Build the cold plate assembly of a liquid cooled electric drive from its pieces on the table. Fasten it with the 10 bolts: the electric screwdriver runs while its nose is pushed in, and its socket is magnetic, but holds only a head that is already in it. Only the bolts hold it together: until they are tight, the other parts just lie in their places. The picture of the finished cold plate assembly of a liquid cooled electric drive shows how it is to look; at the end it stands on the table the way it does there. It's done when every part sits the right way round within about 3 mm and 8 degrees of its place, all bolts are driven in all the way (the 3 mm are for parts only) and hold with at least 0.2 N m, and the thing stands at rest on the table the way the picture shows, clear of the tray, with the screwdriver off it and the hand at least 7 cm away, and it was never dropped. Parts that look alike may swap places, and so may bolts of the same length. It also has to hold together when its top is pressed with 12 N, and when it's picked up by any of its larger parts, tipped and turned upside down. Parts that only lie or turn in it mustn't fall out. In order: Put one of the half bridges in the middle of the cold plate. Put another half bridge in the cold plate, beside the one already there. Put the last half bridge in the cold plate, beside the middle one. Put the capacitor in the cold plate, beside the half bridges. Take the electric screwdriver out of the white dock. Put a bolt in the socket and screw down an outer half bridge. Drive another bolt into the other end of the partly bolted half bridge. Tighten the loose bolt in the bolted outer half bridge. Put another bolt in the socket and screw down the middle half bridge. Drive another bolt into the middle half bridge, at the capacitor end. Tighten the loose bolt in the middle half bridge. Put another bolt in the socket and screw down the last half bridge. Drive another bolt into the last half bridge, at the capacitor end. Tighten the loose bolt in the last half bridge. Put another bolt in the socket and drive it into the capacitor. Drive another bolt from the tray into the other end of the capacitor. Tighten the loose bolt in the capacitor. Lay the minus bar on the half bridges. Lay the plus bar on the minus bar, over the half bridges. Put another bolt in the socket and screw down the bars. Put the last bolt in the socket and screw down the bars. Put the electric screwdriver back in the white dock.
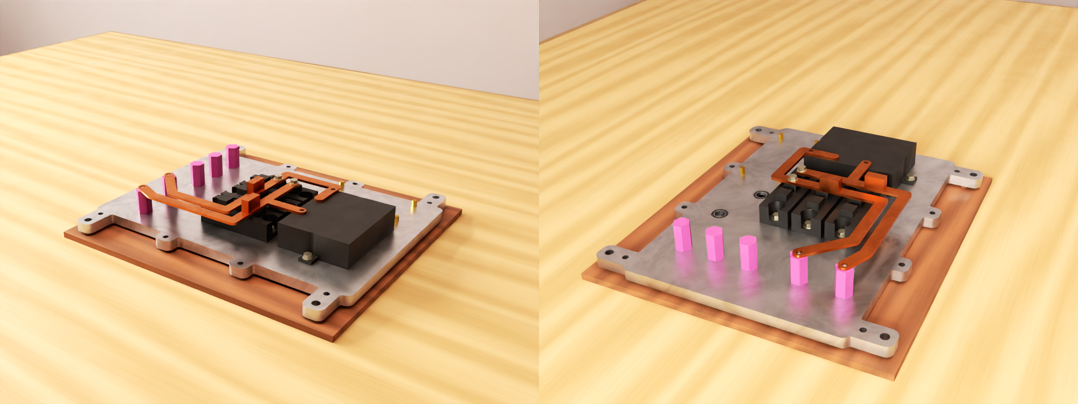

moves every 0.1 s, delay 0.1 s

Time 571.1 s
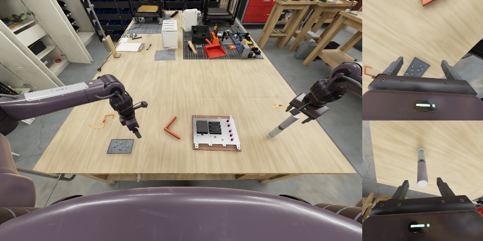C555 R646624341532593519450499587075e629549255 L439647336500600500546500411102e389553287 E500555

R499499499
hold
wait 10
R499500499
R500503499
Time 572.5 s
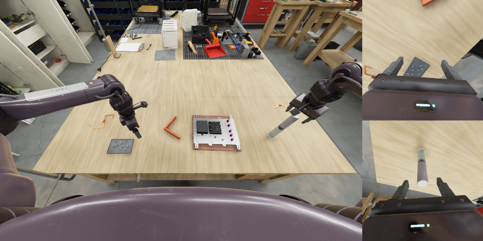C555 R646624341532593519450499586075e629549255 L439647337500600500546500411102e389553287 E500555

R502509501
R504515502
R506522502
R508527503
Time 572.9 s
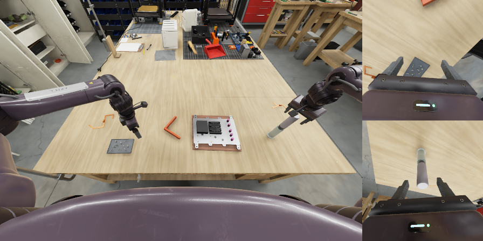C555 R648629342532593519450499587075e628551257 L439647337500600500546500411102e389553288 E500555

R510528504e496503514
R510527503
R508520504
R505515502
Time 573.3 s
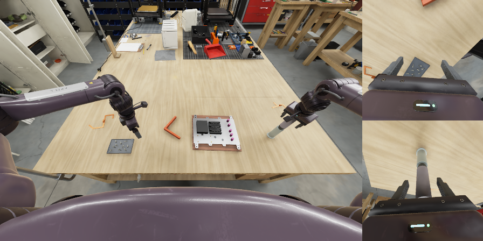C555 R652642344532593519450500587075e627552261 L439647336500600500546500411102e389553287 E500555

R502508501
hold
R499500498
R499499499500501500460
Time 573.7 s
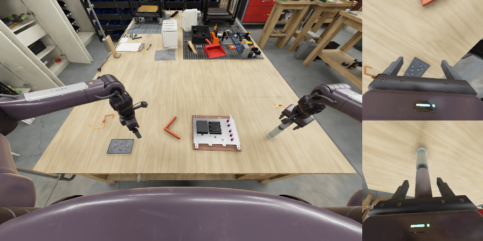C555 R654646345532593519450499586075e626553262 L439647336500600500546500411102e389553287 E500555

R499499499500501500460
R499498499500500500460
hold
hold
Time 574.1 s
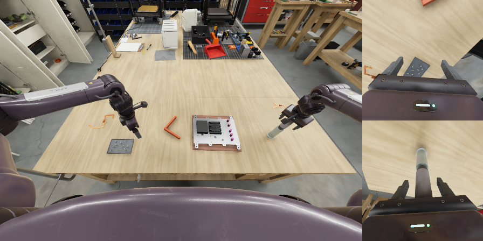C555 R654646345532593519450500587071e626553262 L439647336500600500546500411102e389553287 E500555

R499499499500500500460
R499499499500500500460
R499499498500500500463
hold
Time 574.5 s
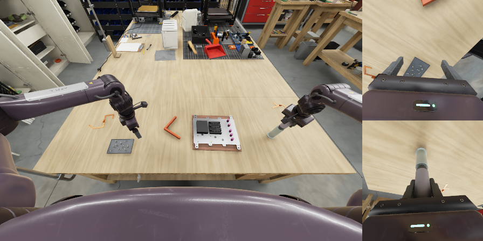C555 R654646345532593519450499587037e626553262 L439647336500600500546500411102e389553287 E500555

hold
hold
hold
hold
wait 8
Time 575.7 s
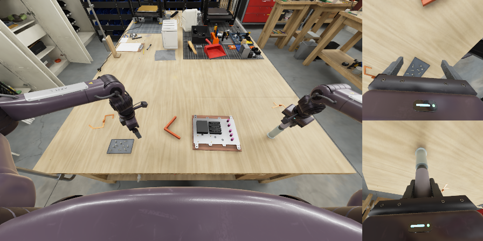C555 R654646345532593519450499587036e626553262 L439647336500600500546500411102e389553287 E500555

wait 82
L499500498500499500460
R499498498 L498502498500496500460
R499495498 L494505496500489500460
R500490498 L488511493500478500500
R500479498 L483517489500467500460
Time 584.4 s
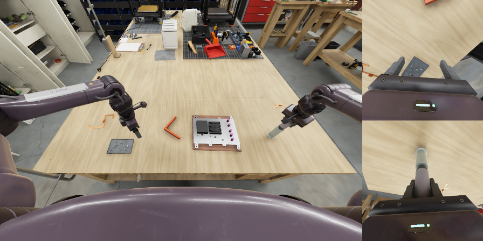C555 R653645345531593519450499587036e626553261 L437649335500600499558500418081e387555285 E500555

R498466499 L479521487501459500460
R498459499 L477522486501455500460
R499457500 L477522487500456499460
R497458500500499500500 L478522488500457500460
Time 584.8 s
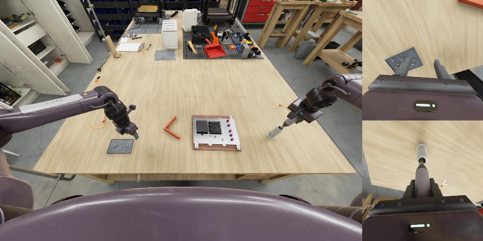C555 R654631345532593519450499587036e627550259 L428658330500600499595500469051e382560279 E500555

R490463500500498501500 L479521489500458500466
R480471501500496503500 L481520489501462500500
R466482502501494505500 L483520490501469500500
R454493502501491507500e500496500 L488519493500478500500
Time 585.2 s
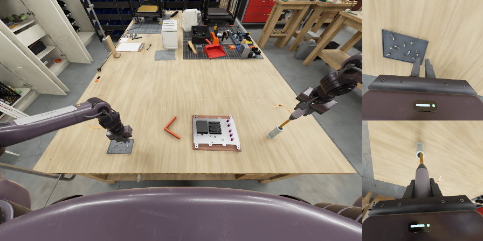C555 R648617345528594520446497584036e628548257 L420668326500600500596500529009e379564273 E500555

R446502501501488509500 L493516496500488500500
R442506501501487510500 L498512498
R442506501502487509500 L499507499
R441504502503487509500 L500502500
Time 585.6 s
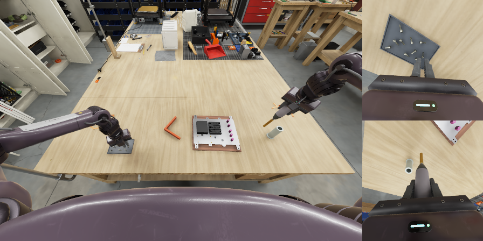C555 R624620347511596525433488573036e628549256 L417675324500600500590500544009e380567273 E500555

R441503502503487509500
R441502503503487509500e497499507
R442502502503487509500
R443502500504487509500
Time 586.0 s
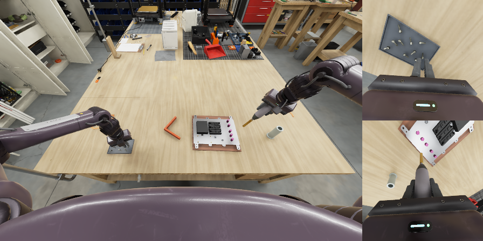C555 R599622348493595530422476558036e628549258 L417676325500600500590500543009e381567273 E500555

R443502499505488509500
R441501499506488510500
R440502498506487510500e496501511
R439502499506487509500 Le500502503
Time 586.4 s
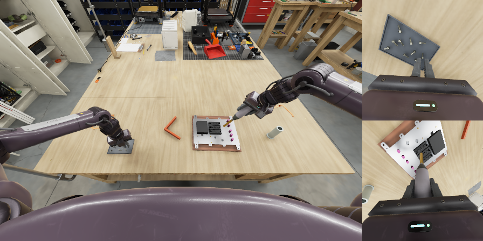C555 R573624348474590534417461540036e627551261 L417676325500600500590500543009e381566273 E500555

R440502501507488509500e493503518
R443503500507488509500 Le500503502
R444500501508488509500e491502520
R444502498507489508500
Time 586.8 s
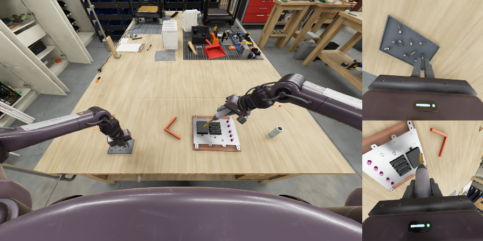C555 R547624349456582536417447520036e624552268 L417675325500600500590500543009e381565273 E500555

R444498500508489508500
R443503498508489509500e486511523
R442502500510489509500
R446501500510490508500 L500499499
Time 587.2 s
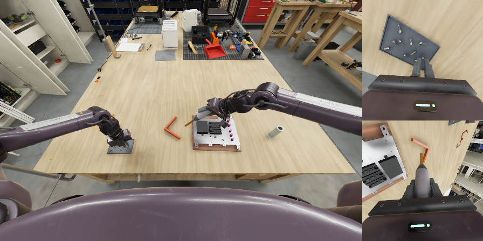C555 R522625349441572537423436499036e618556278 L417675325500600500590500543009e381565273 E500555

R455500500508492507500e482511521
R468500500506494506500
R481499499504497504500
R492499499502499502500
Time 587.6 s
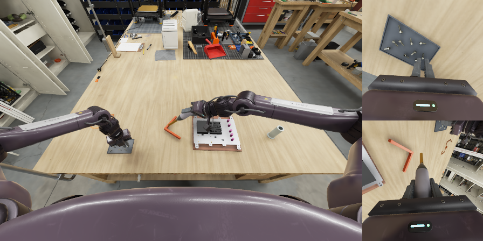C555 R504627350430562536430431484036e613561284 L418675325500600500590500543009e381565273 E500555

hold
hold
hold
hold
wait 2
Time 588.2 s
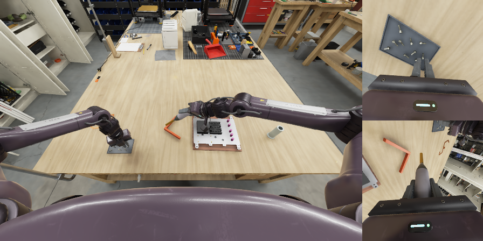C555 R503627350430561537430430483036e612561285 L418675325500600500590500543009e381565273 E500555

hold
hold
R500498499
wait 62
L500500499
L500501500500499500500
L499503503
L498506505
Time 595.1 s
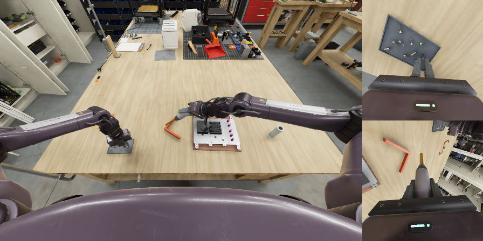C555 R503627350430561537430430483036e612561285 L417676325500600500590500544009e381566274 E500555

L497507505500499500500
L498507504
L499507503
L500506501
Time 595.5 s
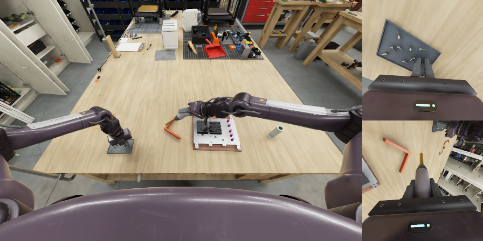C555 R503627350430561537430430483036e612561285 L416680328500600499589500545009e383568276 E500555

L500504499
L500502499
L500501499
hold
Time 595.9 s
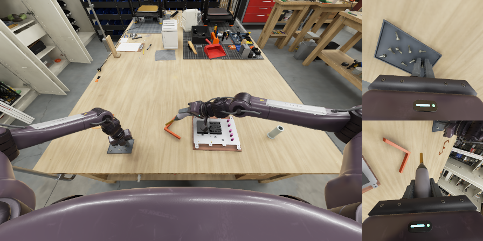C555 R503627350430561537430430483036e612561285 L416681328500600500589500545009e383568276 E500555

L501500499500500500491
hold
hold
hold
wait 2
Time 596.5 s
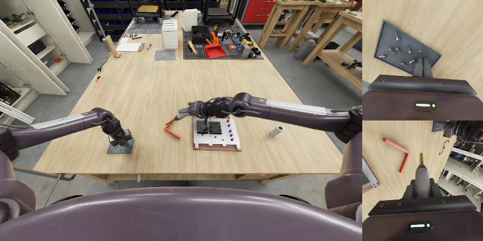C555 R503627350430561537430430483036e612561285 L416681328500600499589500545003e383569276 E500555

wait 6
L500499498
hold
L501495499
L502488499
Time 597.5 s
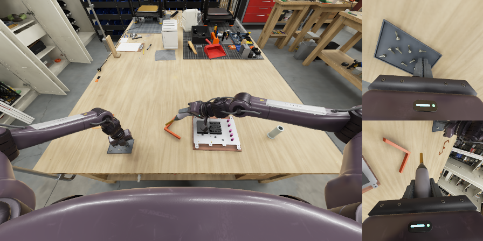C555 R503627350430561537430430483036e612561285 L416680328501600499589500545003e383568276 E500555

L505483501500497499500
L512479503500492496500
L524479507499486493500
L540481511497478488500
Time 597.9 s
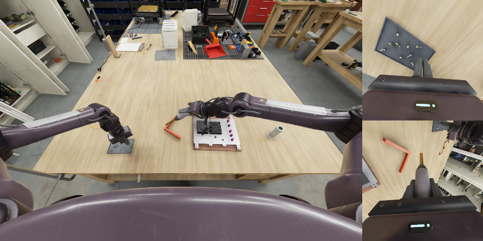C555 R503627350430561537430430483036e612561285 L422672330507600500583495555003e382566275 E500555

L551484515496472485500
L553487518494469484500
L554488520492469483500
L556487520489469482500e517512517
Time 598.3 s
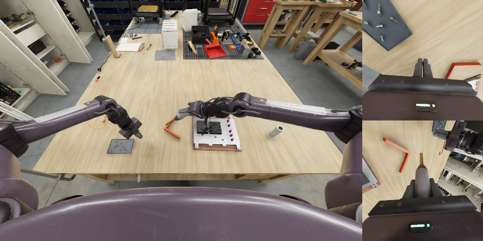C555 R503627350430561537430430483036e612561285 L445666338531595499547486587003e387571280 E500555

L556485519488470483500
L550486516488474485500
L540488512490479488500
L528489508493486492500
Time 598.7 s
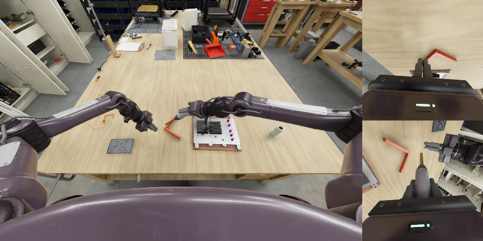C555 R503626350430561537431430483036e612560284 L467660345552585499507497600003e394576285 E500555

L517491504496493495500
L509495501
L503498499
hold
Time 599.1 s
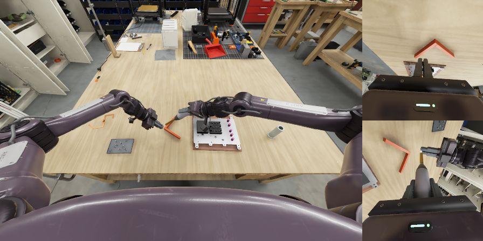C555 R503626350430561537430430483036e612561284 L472658347556583499500501600003e395577286 E500555

hold
L500499498
hold
hold
L500499499
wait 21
L502497499
L504495499
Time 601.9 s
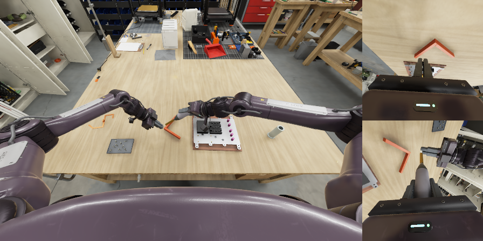C555 R503626350430561537430430483036e612561284 L472657347556583499500500600003e395577286 E500555

L506494498
L507493498
L505494499
L503494500
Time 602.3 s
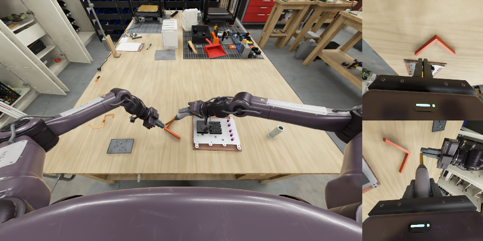C555 R503626350430561537431430483036e612561284 L475655346556583499500500600003e396576287 E500555

L502496499
L502498499
L502498499
hold
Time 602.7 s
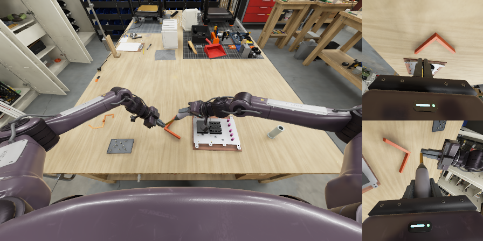C555 R503626350430561537430430483036e612561284 L476654347556583499500500600003e396576287 E500555

L501498498
L501498497
L501497498
hold
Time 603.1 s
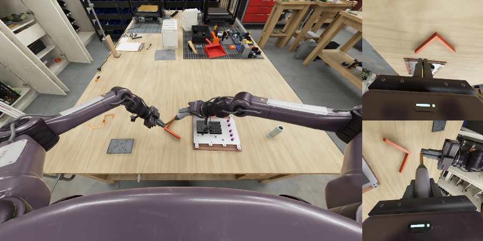C555 R503626350430561537431430483036e612560284 L476654346555583499500500600003e396576287 E500555

L501498501
L502499501
L502500499
L503500498
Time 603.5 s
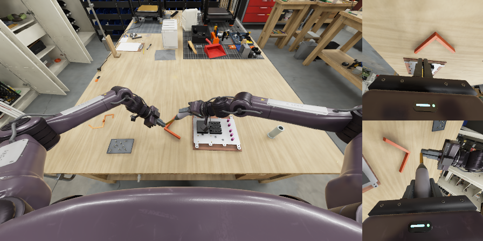C555 R503626350430561537430430483036e612560284 L476654347555583499500500600003e396576288 E500555

L502499497
L501497496
L500497498
L501497500
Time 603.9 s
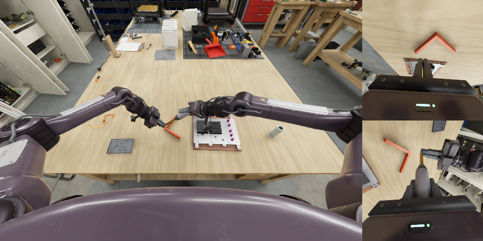C555 R503626350430561537431430483036e612560284 L476654346555583500500500600003e396576288 E500555

L502497500
L504496500
L505495499
L505494499
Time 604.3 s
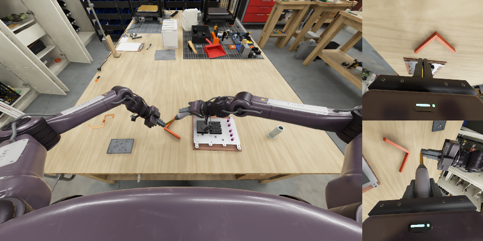C555 R503625350430561537430430483036e612560284 L476653347555584499500501600003e397576288 E500555

L505494499
L505495499
hold
hold
